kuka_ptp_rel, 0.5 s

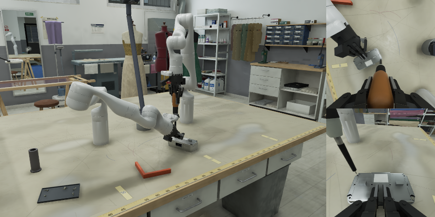R joints -30 79 -69 110 27 28 75, 398 -19 74, -25 78 -57, 95 30 0, 8. L joints 61 14 13 99 -3 67 -129, 310 23 260, 1 0 -100, -99 14 -1, 36. Camera 1424 -866 599, -78 56 -27, 58 81 0

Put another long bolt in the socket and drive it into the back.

R: GRIP(8.5)
L: PTP_REL {A1 -0.54, A2 0.00, A3 -0.03, A4 1.51, A5 -0.47, A6 -1.82, A7 0.78}
L: GRIP(19.7)
